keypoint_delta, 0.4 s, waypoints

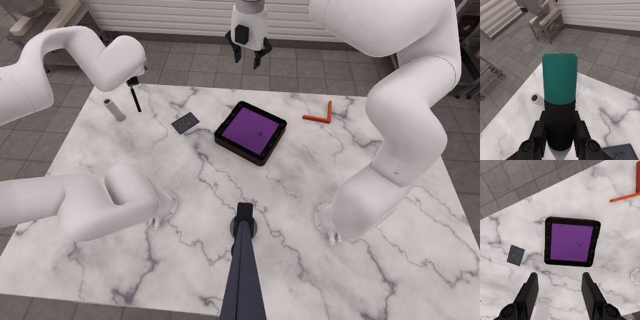R 24 436 585, -1 100 0, 89 0 -45, 60. L -415 511 604, -51 68 52, 84 25 49, 34. Camera 787, 0 90 44, 100 0 0

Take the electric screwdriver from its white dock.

R466494502500501497502500502 L523491498530519479582539521
